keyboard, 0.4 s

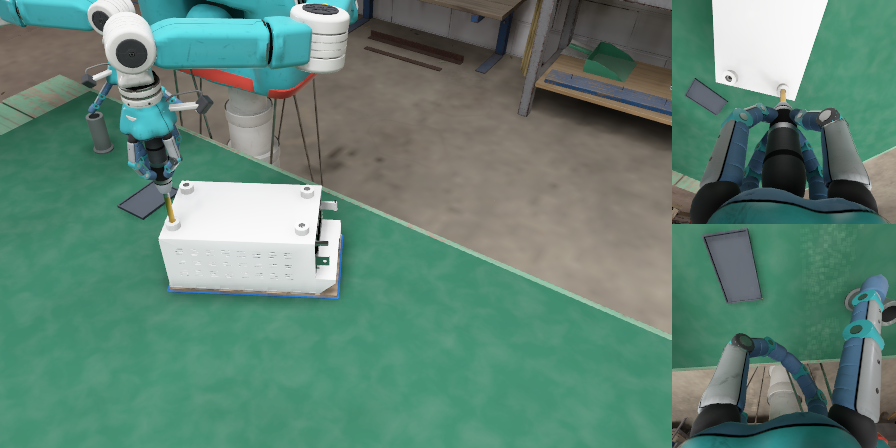R -434 692 1165, 1 100 0, -10 0 100, 0, tips 0 -5 111, 91 0 113, 0 5 110, -94 0 111. L -286 588 810, 1 100 0, 83 -1 -56, 22, tips 0 17 122, 18 0 122, 0 -18 122, -17 0 122. Base. Camera 848, 0 66 75, 100 0 0

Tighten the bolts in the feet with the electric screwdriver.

L> x15
